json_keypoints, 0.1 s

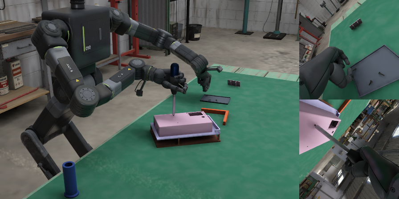R 525 -20 219, 86 -50 -13, 48 86 -16, 0, tips 16 47 122, 23 58 124, 6 53 124, -10 37 75, -22 36 73. L 440 492 36, -1 9 -100, 12 -99 -9, 2, tips 18 -35 106, 18 -60 108, 7 -43 74, -10 -40 66, -21 -39 59. Base. Camera 1086 -1271 719, -46 81 -37, 87 49 -1
{"right": {"points": [421.8, 39.4, 234.7, 520.0, -28.8, 220.9, 529.6, -11.5, 217.8], "thumb": [16.3, 47.0, 122.4], "index": [23.1, 57.9, 124.0], "middle": [6.5, 53.0, 124.5], "ring": [-9.9, 37.3, 75.4], "little": [-22.3, 35.9, 73.0]}, "left": {"points": [441.2, 482.2, 155.1, 441.4, 481.6, 34.6, 438.8, 503.4, 36.5], "thumb": [17.6, -34.6, 106.3], "index": [18.3, -60.2, 107.6], "middle": [6.7, -43.2, 74.3], "ring": [-9.7, -39.9, 66.0], "little": [-21.0, -39.4, 59.4]}, "base": [0.0, 0.0, 0.000]}

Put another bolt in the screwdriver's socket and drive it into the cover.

{"right": {"points": [421.5, 39.8, 234.6, 519.7, -28.6, 221.0, 529.4, -11.0, 217.8], "thumb": [16.2, 53.4, 119.8], "index": [22.8, 56.3, 123.4], "middle": [6.1, 49.7, 123.1], "ring": [-10.1, 41.2, 65.7], "little": [-21.4, 39.4, 59.7]}, "left": {"points": [441.3, 482.2, 155.1, 441.6, 481.6, 34.6, 438.9, 503.5, 36.5], "thumb": [17.5, -34.2, 106.5], "index": [18.3, -59.9, 107.5], "middle": [6.6, -43.3, 73.8], "little": [-20.8, -39.5, 59.4]}}
